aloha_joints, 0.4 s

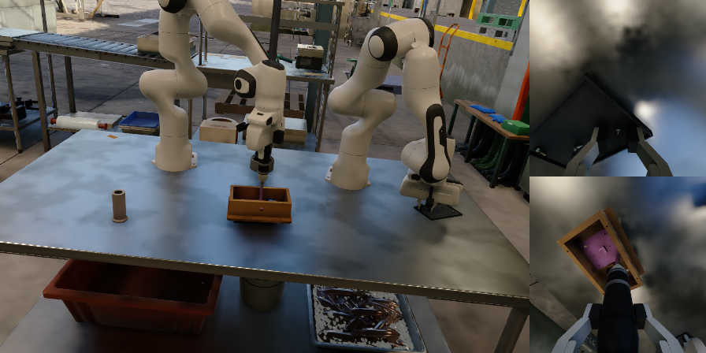R joints 27 1 23 137 -1 42 -15, 382 19 976, 0 0 -100, -91 41 0, 34. L joints 0 25 -35 157 79 12 53, 250 621 777, -3 2 -100, -28 -96 -1, 20. Camera 1668 50 1460, -91 -2 -40, -6 99 9
[-0.001, 0.442, -0.605, 2.742, 1.378, 0.214, 0.920, 0.25, 0.463, 0.014, 0.404, 2.384, -0.012, 0.737, -0.269, 0.42]

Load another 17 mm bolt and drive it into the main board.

[-0.001, 0.440, -0.605, 2.743, 1.379, 0.213, 0.919, 0.20, 0.463, 0.021, 0.404, 2.392, -0.014, 0.719, -0.267, 0.30]
